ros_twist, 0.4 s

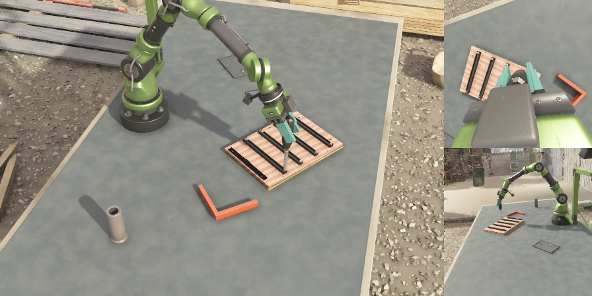R 533 -156 174, 47 -2 -88, -8 -100 -1, 34. Camera 716 -1380 1203, -23 71 -66, 96 29 -2

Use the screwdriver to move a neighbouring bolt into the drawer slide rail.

twist: {linear: {x: -0.007, y: 0.003, z: -0.002}, angular: {x: 0.00, y: 0.00, z: 0.00}}
gripper: {position: 0.000}
